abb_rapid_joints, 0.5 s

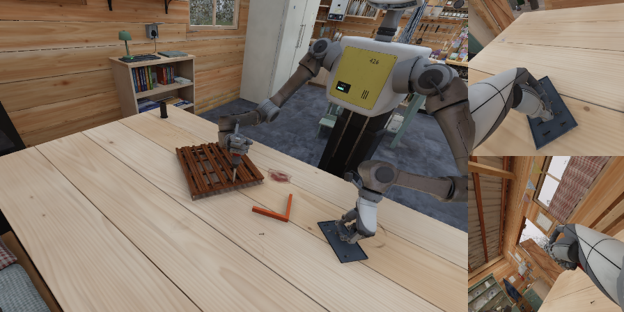R joints 35 12 -12 69 131 -55 -15, 677 29 231, -33 92 20, 89 24 38, 0, tips 25 82 121, 25 85 103, 5 45 78, -12 38 72. L joints 10 52 -38 122 17 -87 120, 529 341 25, 17 -34 -93, -47 -85 22, 0, tips 19 -45 122, 20 -57 123, 7 -48 69, -11 -46 61. Torso joints 730. Base. Camera 1104 475 605, -50 -65 -57, -83 55 9
T_ROB_R: MoveAbsJ [35.1,12.5,-11.6,68.8,131.2,-55.4,-15.3], vmax, fine, tool0;
T_ROB_R: g_MoveTo 0.0;
T_ROB_R: Set_thumb [24.8,81.6,120.8];
T_ROB_R: Set_index [25.2,85.2,102.6];
T_ROB_R: Set_middle [5.4,45.4,77.9];
T_ROB_R: Set_ring [-11.8,37.9,71.8];
T_ROB_L: MoveAbsJ [10.2,52.1,-38.0,121.9,17.0,-86.6,120.3], vmax, fine, tool0;
T_ROB_L: g_MoveTo 0.0;
T_ROB_L: Set_thumb [18.7,-45.0,122.5];
T_ROB_L: Set_index [19.9,-56.7,123.1];
T_ROB_L: Set_middle [6.8,-48.3,68.5];
T_ROB_L: Set_ring [-10.7,-46.0,61.5];
Set_torso [729.8];
Set_base [0.0,0.0,0.0];

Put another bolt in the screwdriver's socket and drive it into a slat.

T_ROB_R: MoveAbsJ [35.0,12.1,-11.1,67.8,131.6,-55.9,-15.5], vmax, fine, tool0;
T_ROB_R: g_MoveTo 0.5;
T_ROB_R: Set_thumb [28.2,96.1,108.9];
T_ROB_R: Set_index [25.0,78.8,101.8];
T_ROB_R: Set_middle [5.0,45.7,73.9];
T_ROB_R: Set_ring [-12.4,40.3,67.8];
T_ROB_L: MoveAbsJ [10.3,52.1,-38.0,121.8,17.1,-86.7,120.3], vmax, fine, tool0;
T_ROB_L: g_MoveTo 0.1;
T_ROB_L: Set_thumb [18.7,-47.8,121.4];
T_ROB_L: Set_index [20.9,-51.7,120.1];
T_ROB_L: Set_middle [6.7,-48.5,69.3];
T_ROB_L: Set_ring [-10.6,-46.0,61.4];
